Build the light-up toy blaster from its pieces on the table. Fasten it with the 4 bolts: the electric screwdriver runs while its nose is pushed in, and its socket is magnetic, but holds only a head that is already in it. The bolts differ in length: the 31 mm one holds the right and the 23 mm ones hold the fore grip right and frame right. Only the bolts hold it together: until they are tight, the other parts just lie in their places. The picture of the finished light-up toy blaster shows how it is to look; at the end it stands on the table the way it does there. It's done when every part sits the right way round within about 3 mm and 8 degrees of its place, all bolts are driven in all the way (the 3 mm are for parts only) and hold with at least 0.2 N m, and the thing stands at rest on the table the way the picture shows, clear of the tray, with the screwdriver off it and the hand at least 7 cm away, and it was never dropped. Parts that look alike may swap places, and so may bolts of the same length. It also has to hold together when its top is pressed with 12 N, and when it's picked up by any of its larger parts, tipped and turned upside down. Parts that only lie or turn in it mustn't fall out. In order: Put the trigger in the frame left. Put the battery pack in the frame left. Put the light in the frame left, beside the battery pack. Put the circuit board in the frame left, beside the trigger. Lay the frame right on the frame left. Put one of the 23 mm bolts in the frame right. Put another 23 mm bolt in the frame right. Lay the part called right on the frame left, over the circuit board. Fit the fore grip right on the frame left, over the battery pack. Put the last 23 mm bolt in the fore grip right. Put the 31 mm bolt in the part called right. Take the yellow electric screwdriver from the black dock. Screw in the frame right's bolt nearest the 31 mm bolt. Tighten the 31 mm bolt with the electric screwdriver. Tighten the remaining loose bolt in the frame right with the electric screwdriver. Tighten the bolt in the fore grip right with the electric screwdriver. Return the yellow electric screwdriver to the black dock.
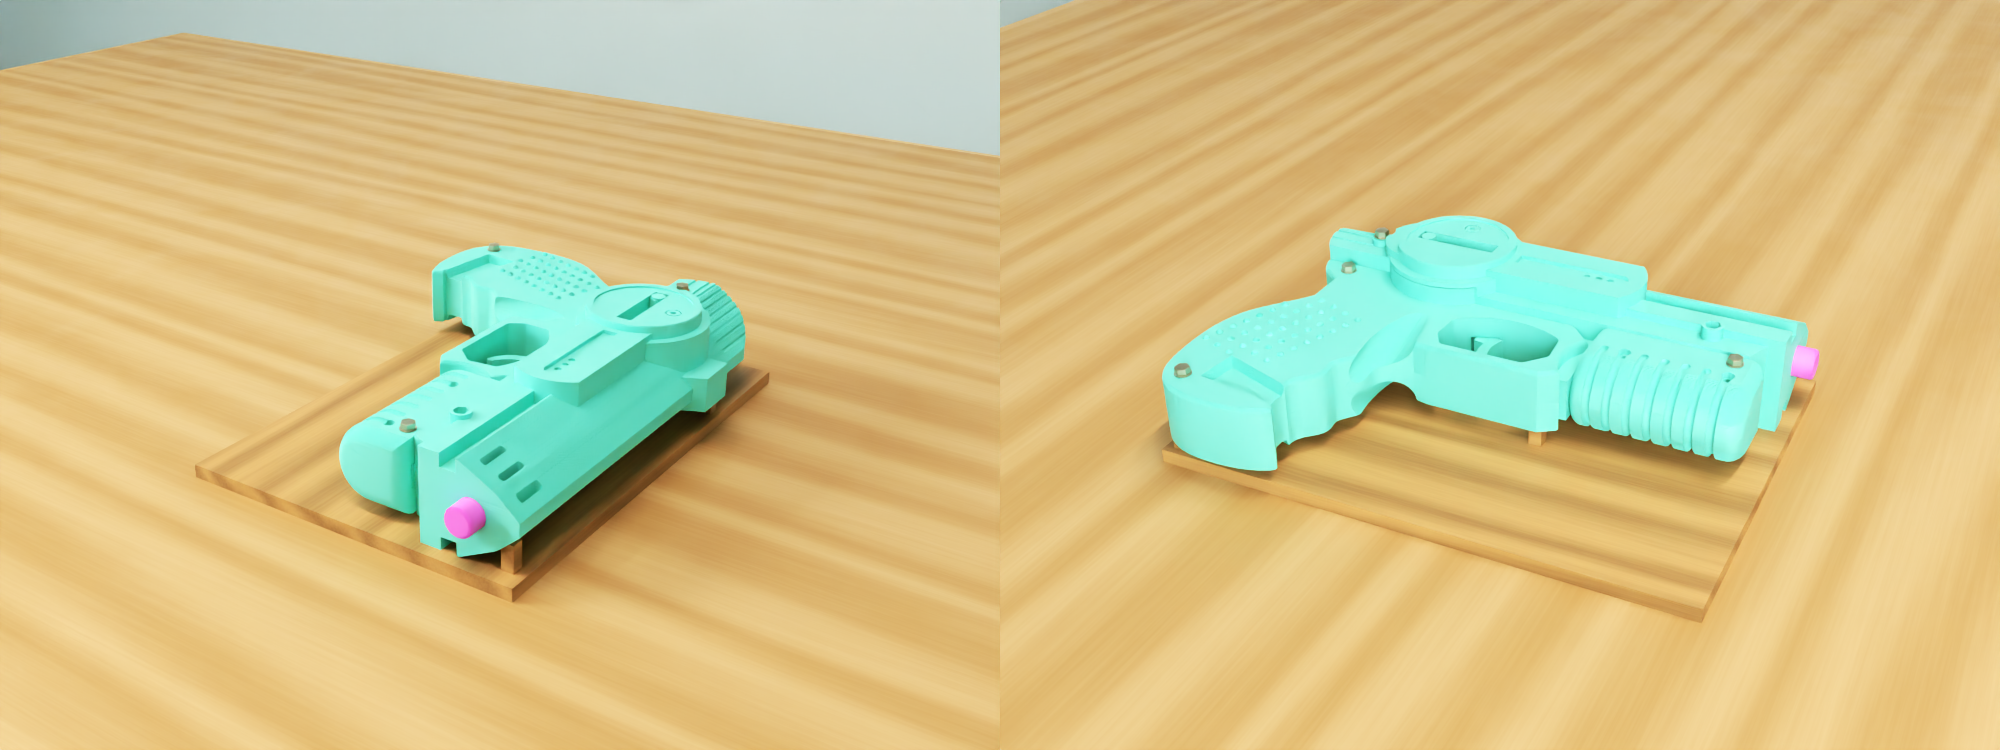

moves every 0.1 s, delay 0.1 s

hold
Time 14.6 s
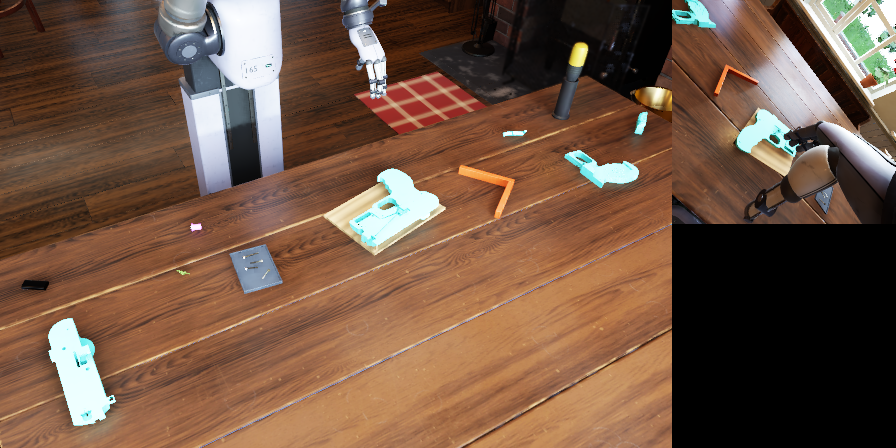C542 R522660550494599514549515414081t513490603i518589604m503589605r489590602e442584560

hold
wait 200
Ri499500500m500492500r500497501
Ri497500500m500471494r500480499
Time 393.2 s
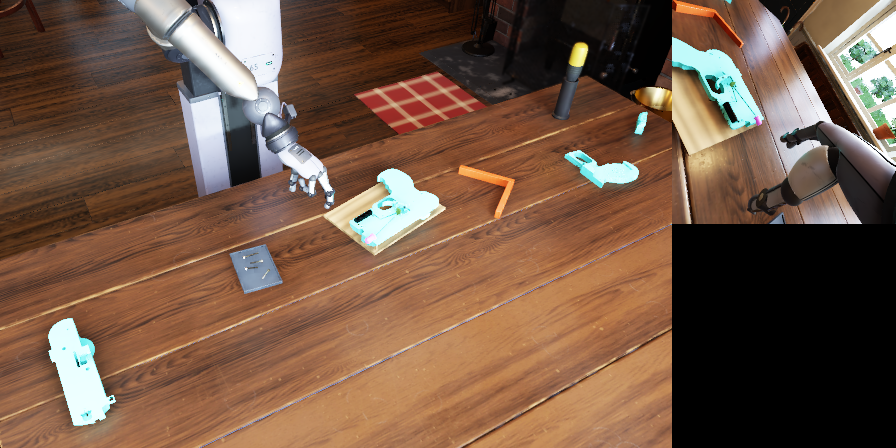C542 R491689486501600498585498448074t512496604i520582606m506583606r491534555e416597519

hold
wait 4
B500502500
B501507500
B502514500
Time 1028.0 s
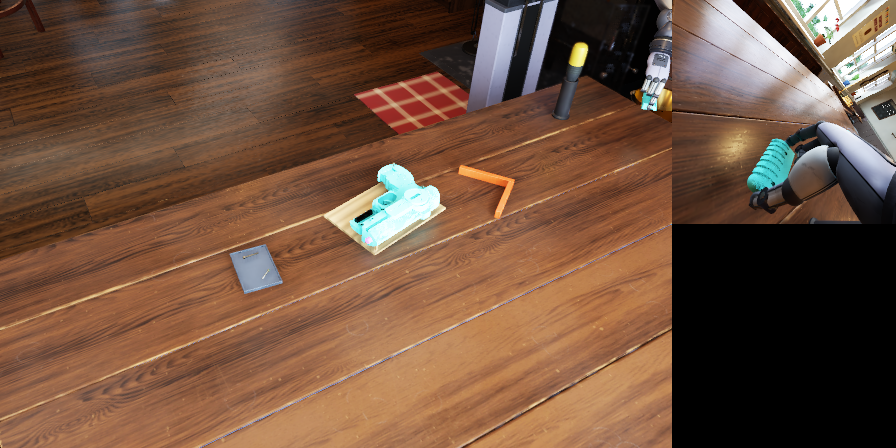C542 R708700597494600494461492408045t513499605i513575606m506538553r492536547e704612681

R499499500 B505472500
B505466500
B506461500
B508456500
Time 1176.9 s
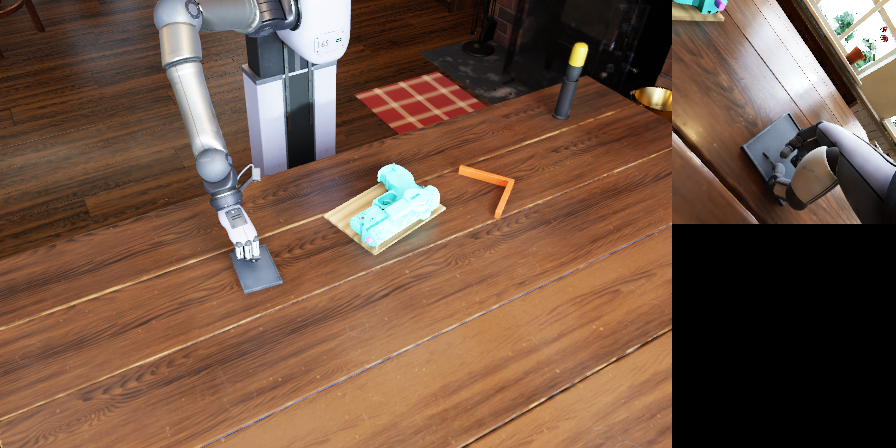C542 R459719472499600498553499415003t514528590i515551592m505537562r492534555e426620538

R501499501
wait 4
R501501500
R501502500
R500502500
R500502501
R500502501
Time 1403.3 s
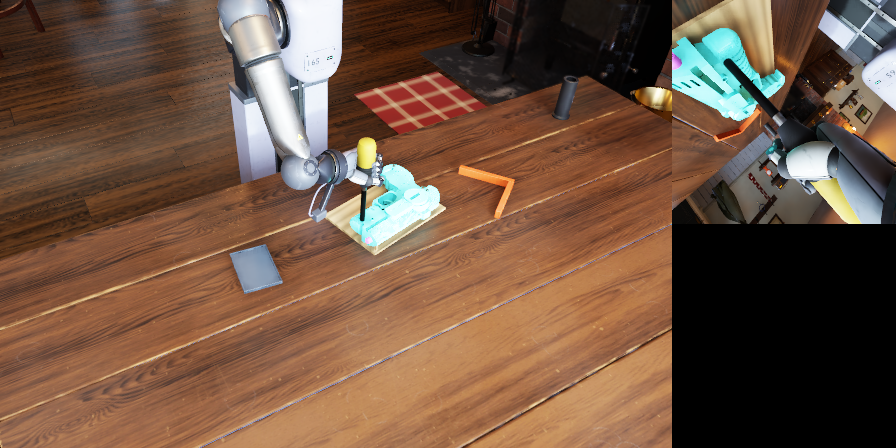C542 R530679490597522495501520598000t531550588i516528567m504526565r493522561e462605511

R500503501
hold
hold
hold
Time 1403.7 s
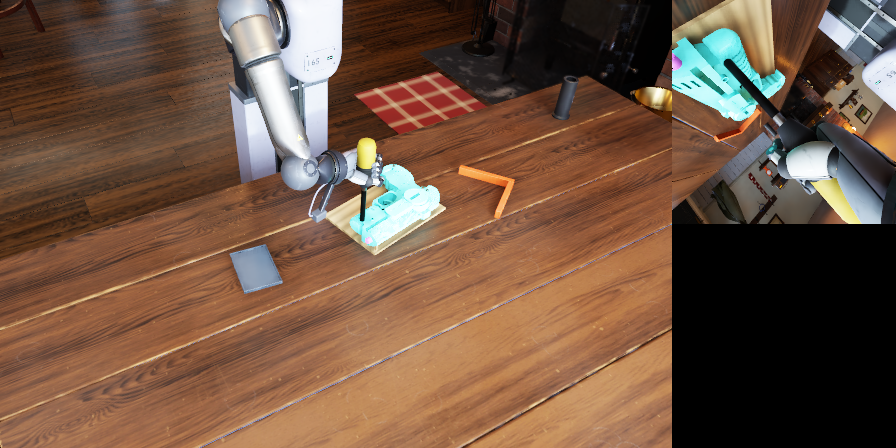C542 R530679490597522495501520598000t531550588i516528567m504526565r493522561e462605511

R500502501
Ri500509475m501510478
hold
hold
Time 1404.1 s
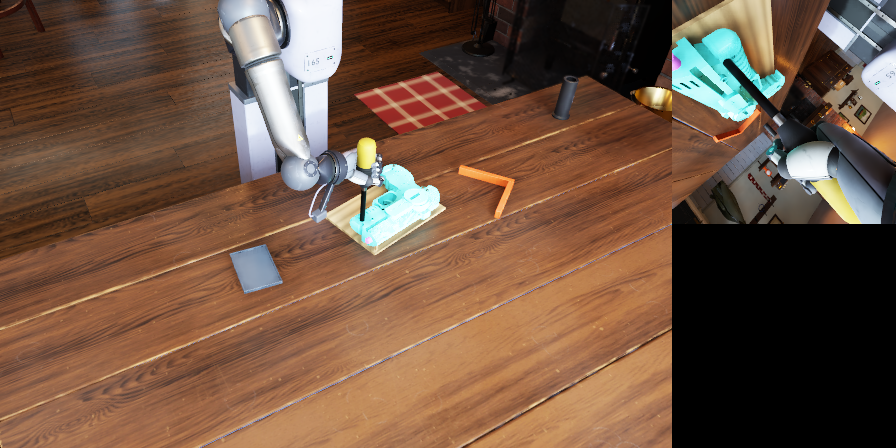C542 R530679490597522495500520598000t531550588i516528568m504526565r493521561e462605510

R500502500
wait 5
Rr499515480
hold
Ri501508474m500510477
Rr498515480
hold
hold
Rm501510477
hold
Rr499515481
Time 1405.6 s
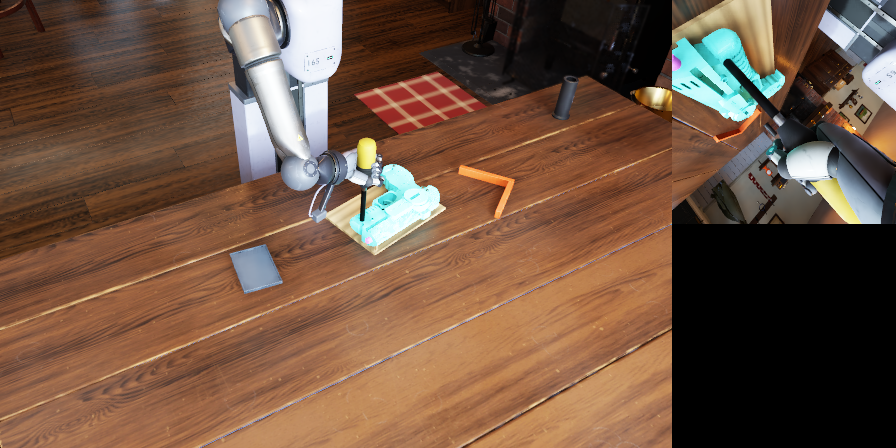C542 R530679490597522495501520598000t531550588i516528567m505526565r493522561e462605511

hold
hold
hold
hold
hold
hold
Rr498515481
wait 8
Rm500510477r499515482
hold
hold
hold
hold
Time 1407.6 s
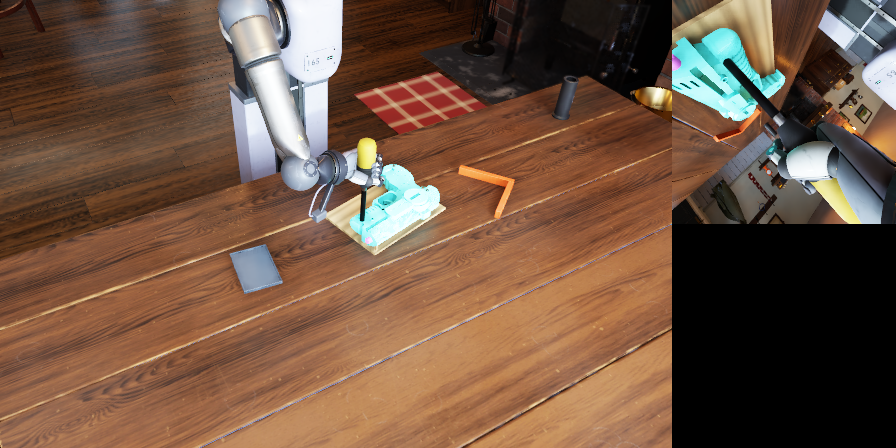C542 R530679490597522495501520598000t531550588i516528567m504526565r493522561e462605510

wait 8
Rm501510477r498515481
hold
hold
hold
hold
hold
R500501501
R500500501499499500500
R500500501499498500500m501510476
R500499501
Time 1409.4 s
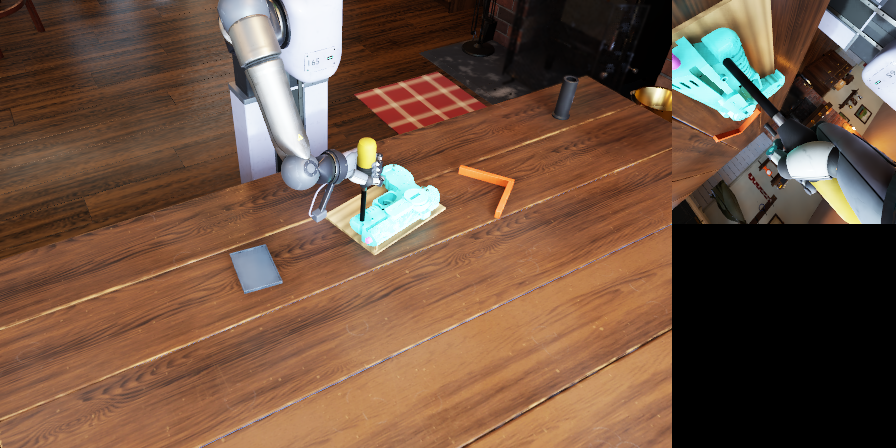C542 R530679490597522495500520598000t531550588i516528567m505526565r493522561e462605511

R500499501500498500500
R500498501500498500500
R500497501500498500500
R500496502499498500500
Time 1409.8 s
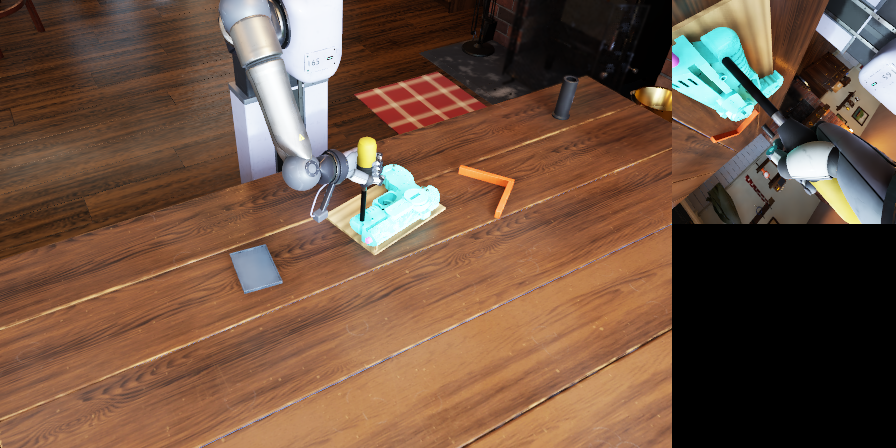C542 R530679490598522497498520598000t531550588i516528567m505526565r493522561e463605511

R500495502499498500500m500510476
R500494502
R500494501
hold
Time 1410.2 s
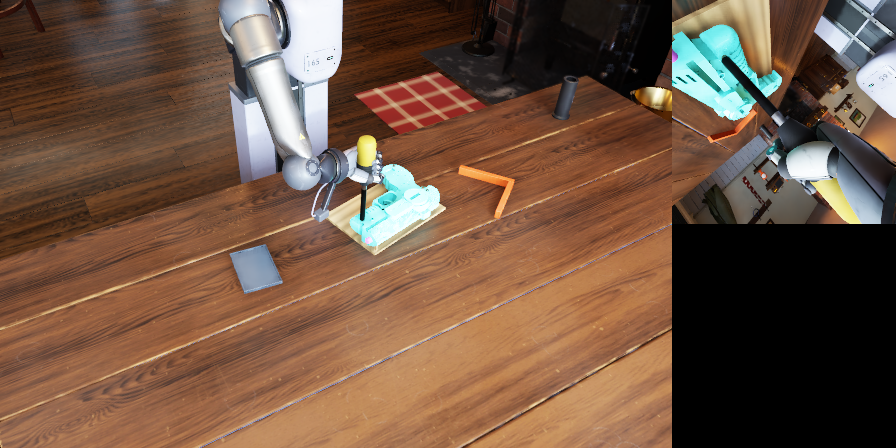C542 R530677490598521499497520598000t531550588i516528567m505526565r493522561e463605511

hold
hold
hold
hold
hold
hold
hold
hold
hold
hold
Rr499515482
hold
hold
hold
hold
Ri501508474
hold
hold
Rr498515481
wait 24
R501494502
R502485502r499515481e495493504
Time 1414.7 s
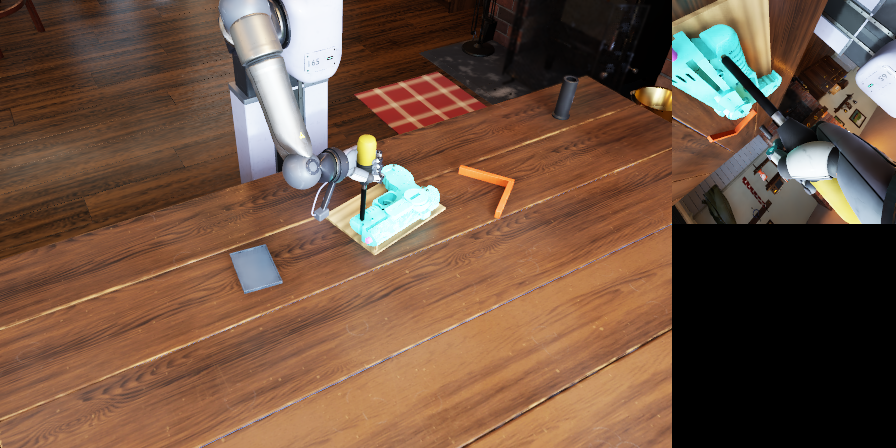C542 R530677490598521499496520598000t531550588i516528567m505526565r493522561e463605511

R506474504m501510476
R513465510500501500500
R519464515
R522469517500502501500
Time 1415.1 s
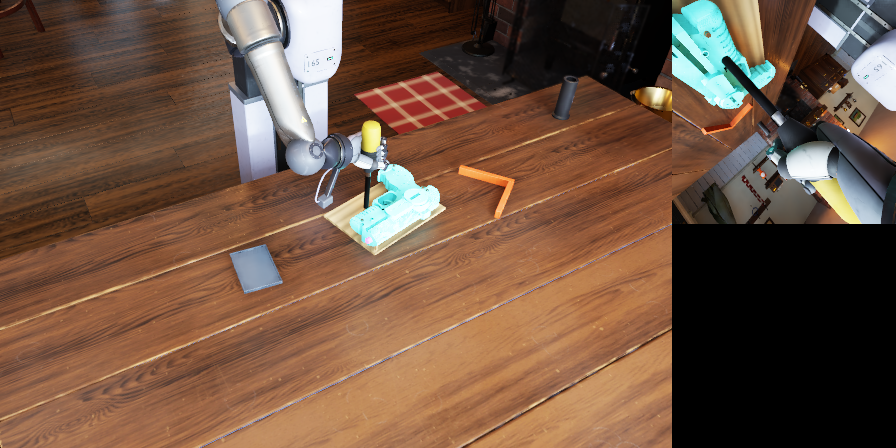C542 R533668492598521499497520598000t531550588i516528567m505526565r493522561e461601514

R518478514
R511488509
R504495504
hold
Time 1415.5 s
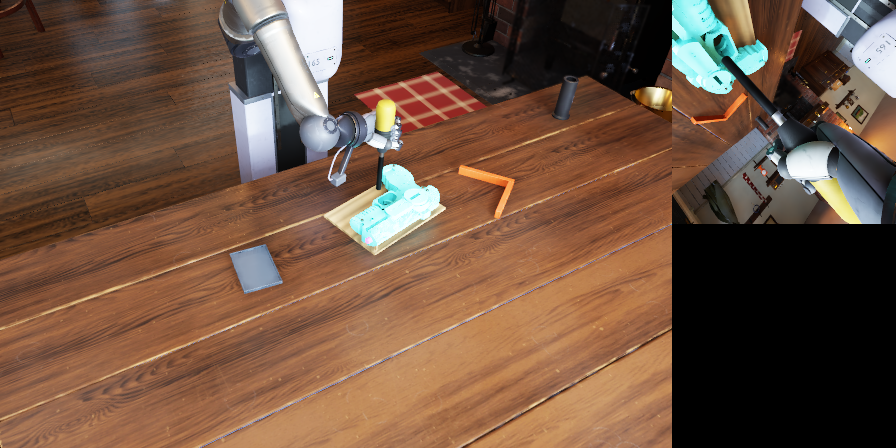C542 R539661496598522497498520598000t531550588i516528567m505526565r493522561e463595518

Rr498515481
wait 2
Rm500510476
hold
B499503500
B498509500
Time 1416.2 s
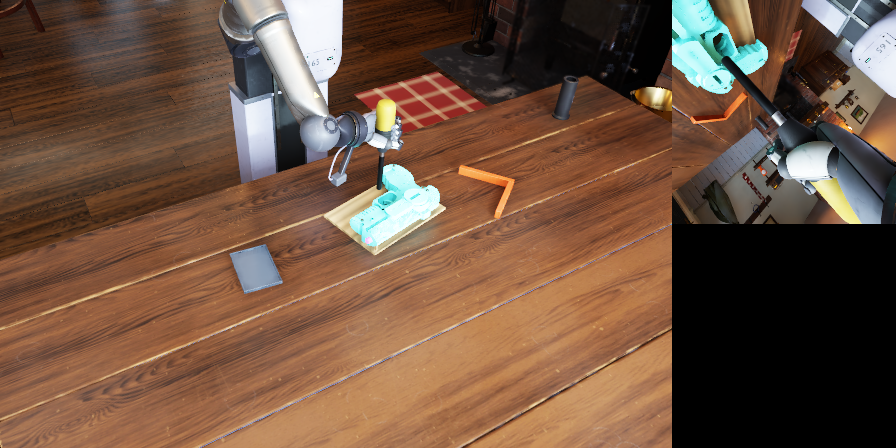C542 R539661496598521497498520598000t531550588i516528567m505526565r493522561e463595519

B496517500
B495525500
B493532500
B492539500
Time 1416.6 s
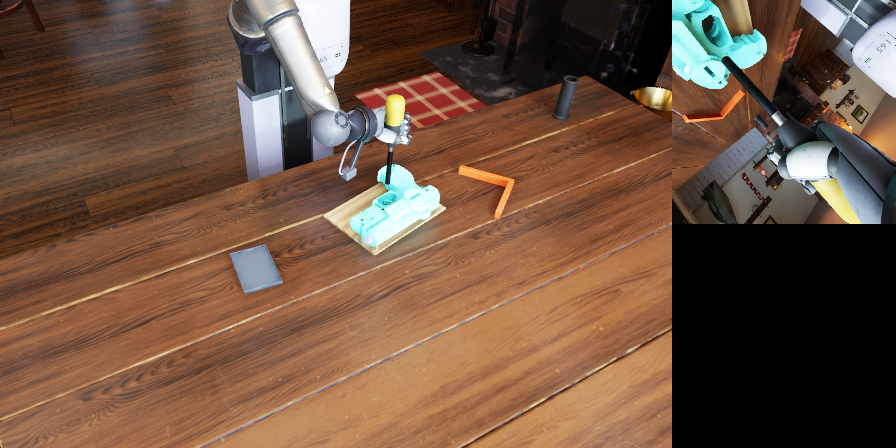C542 R545661502598521497498520598000t531550588i516528567m505526565r493522561e468595523

B490545500
B489551499
B488556499
B487561500
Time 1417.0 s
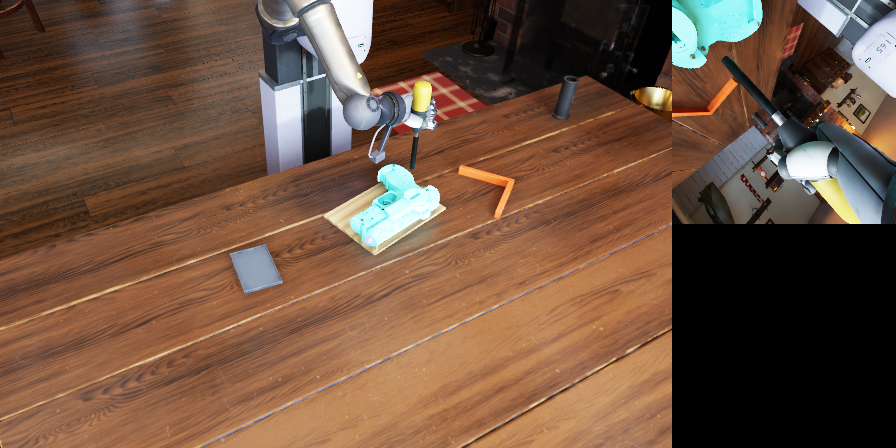C542 R560661516598521497498520598000t531550588i516528567m505526565r493522561e482595536

B485565500
B485567500
B485569499
Rr498515480 B485570499
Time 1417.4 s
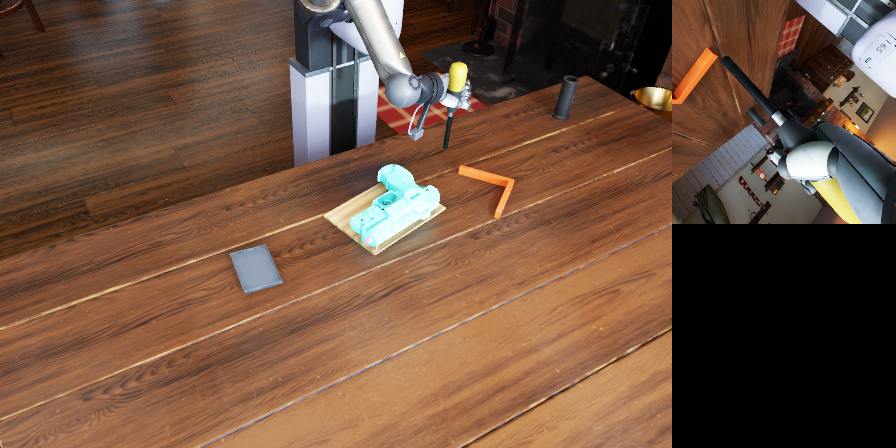C542 R581661536598521497498520598000t531550588i516528567m505526565r493522561e502595556

B485571500
B485570500
B485568500
B485566499
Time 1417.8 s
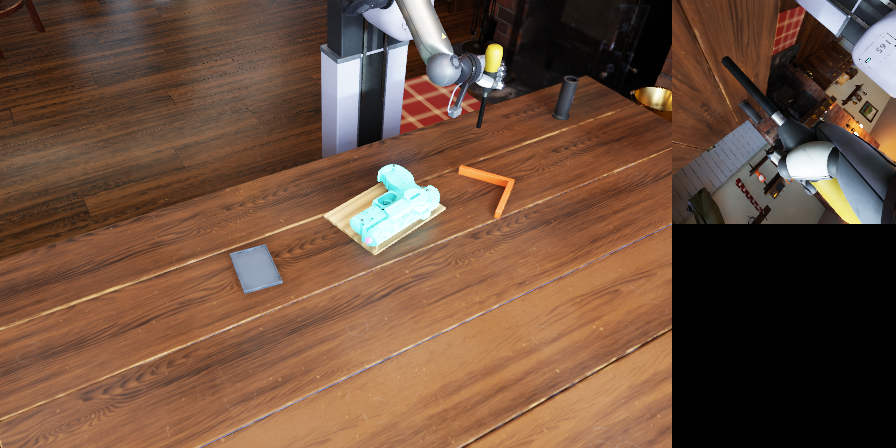C542 R603661557598521497499520598000t531550588i516528567m505526565r493522561e525595577

B486563499
B487559500
B488554500
B489549500
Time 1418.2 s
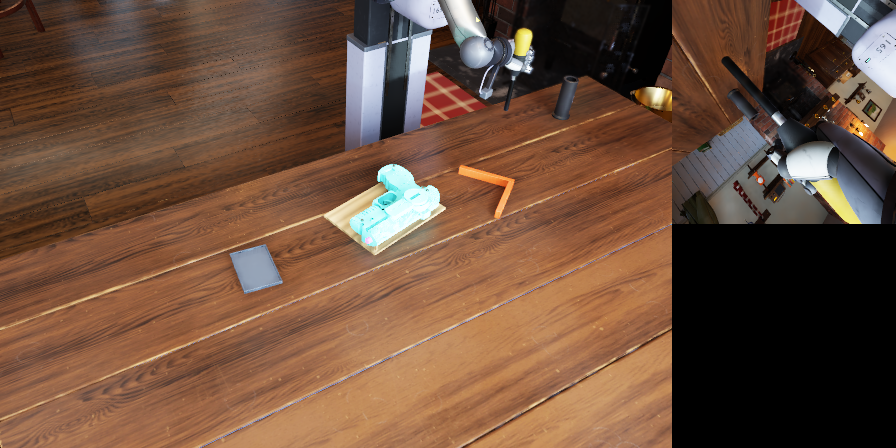C542 R623661575598521497499520598000t531550588i516528567m505526565r493522561e545595596

Rr499515481 B491543500
Ri500509474 B492536500
B494529499
Rr498515481 B495522500
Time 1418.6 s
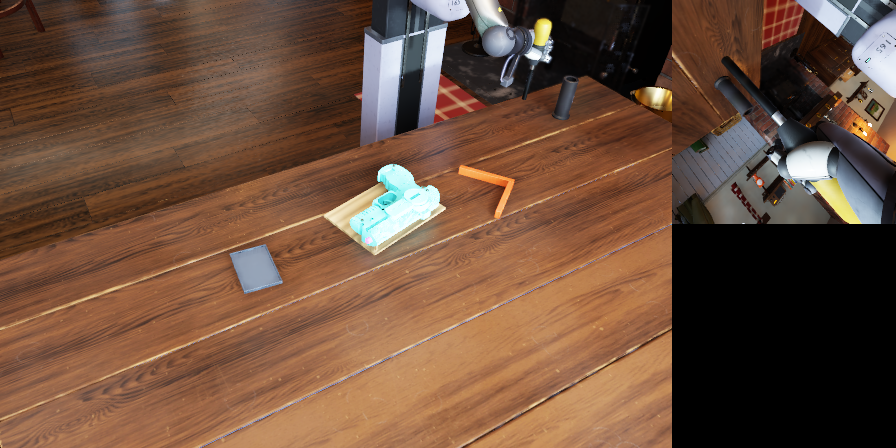C542 R636661588598522497499520598000t531550588i516528567m505526565r493522561e559595609

B497514500
B499507500
hold
hold
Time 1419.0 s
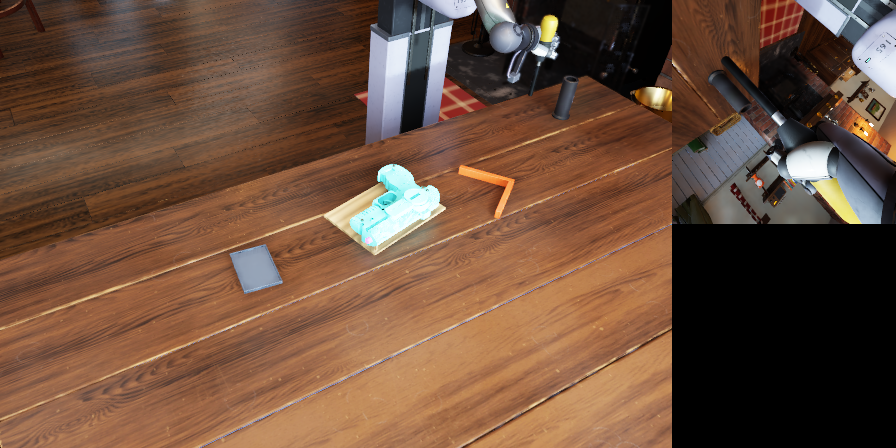C542 R640661591598521497499520598000t531550588i516528567m505526565r493522561e564595614

hold
hold
Ri501509474
hold
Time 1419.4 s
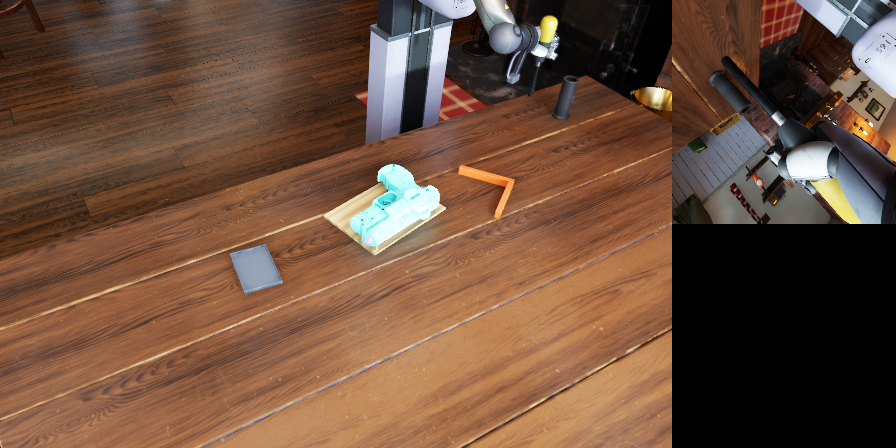C542 R640661591598521497499520598000t531550588i516528567m505526565r493522561e564595614

hold
hold
Rr499515482
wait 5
R503498503
R509497506
R516494510m501510476
R521490514500501501500r498515481
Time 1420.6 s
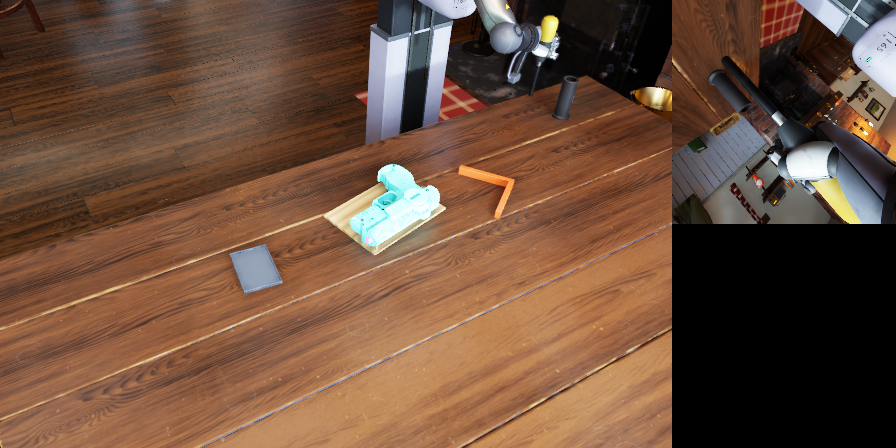C542 R641661591598521497499520598000t531550588i516528567m505526565r493522561e565594614

R522486515500502501500
R520485514i502508474
R515486512
R512489510500501500500
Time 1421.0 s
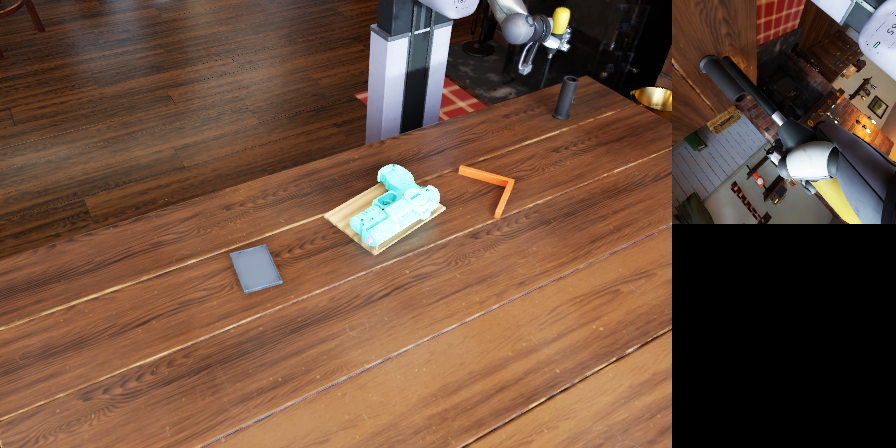C542 R648657596597522495500520598000t531550588i516528567m505526565r493522561e568592617

R508491507
hold
Ri501509474
hold
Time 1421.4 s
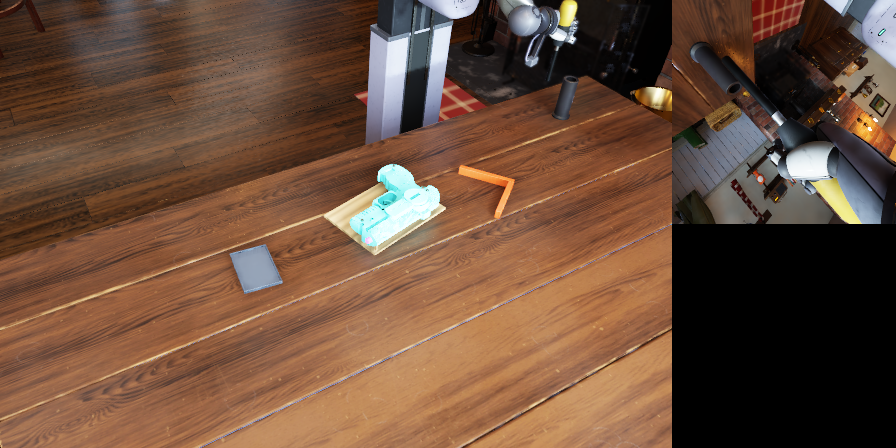C542 R652654598598521494501520598000t531550588i517528567m505526565r493522561e569590619

hold
Rm500510476
hold
Ri500509474
hold
hold
hold
hold
hold
hold
hold
hold
Ri501508474
Rr498515482
hold
hold
hold
hold
hold
hold
hold
hold
hold
Rr499515482
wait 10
Rr498515481
R501499502
R507499507m501510476
R514500512
R524501519
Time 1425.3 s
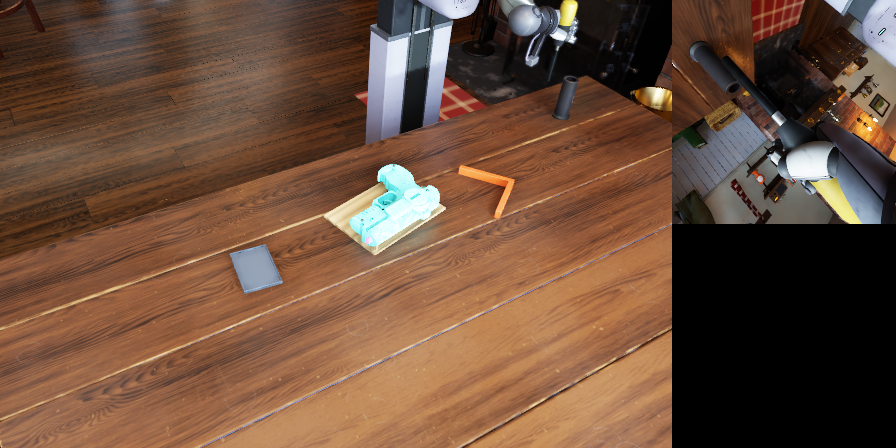C542 R652654598598521494501520598000t531550588i516528567m505526565r493522561e569590619

R531502522500501500500
R534503524
R533504522500500499500
R527504519
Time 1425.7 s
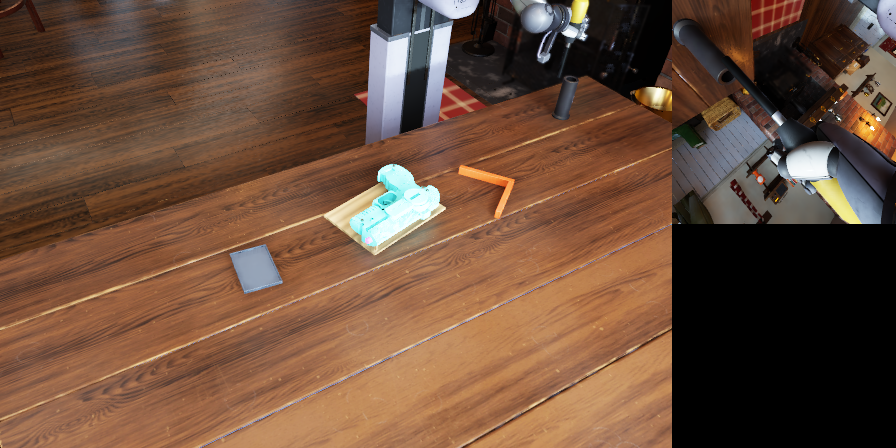C542 R662655605598521494502520598000t531550588i516528567m505526565r493522561e575591621

R521505516
R514505512
R510506509m500510476
R506506505
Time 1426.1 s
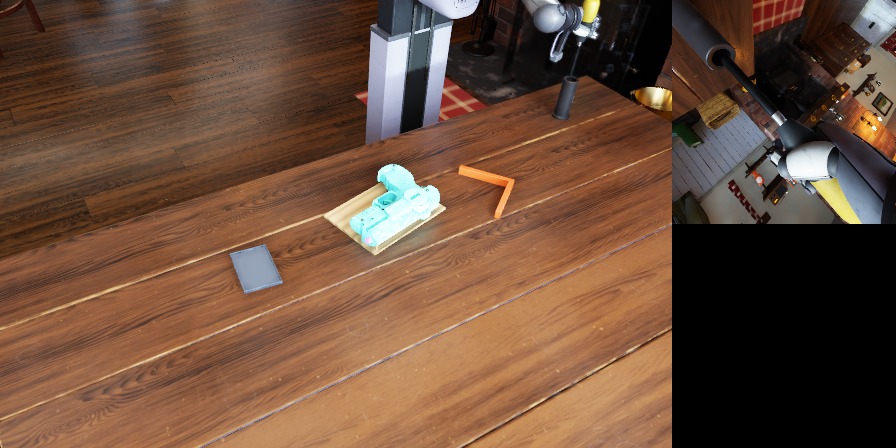C542 R671658611598520494502520598000t531550588i516528567m505526565r493522561e580593622

R502506503
R500504502
Re497502496
hold
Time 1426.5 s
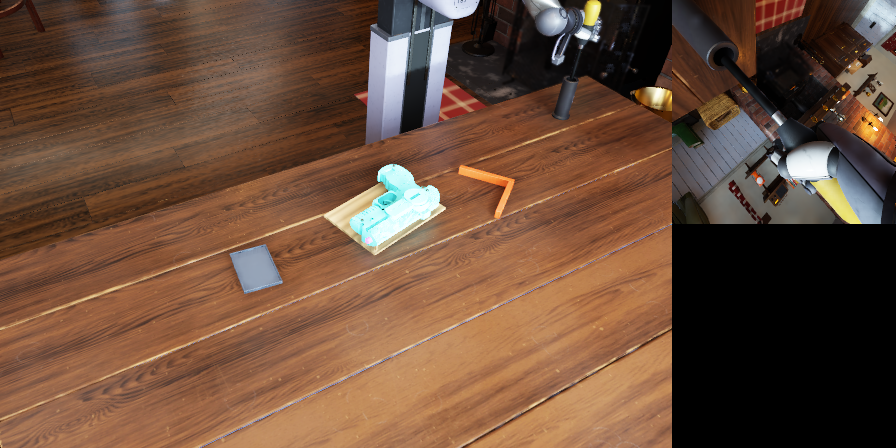C542 R672660612598520494502520598000t531550588i516528567m505525565r493522561e582594621

hold
hold
Rr499515482
hold
hold
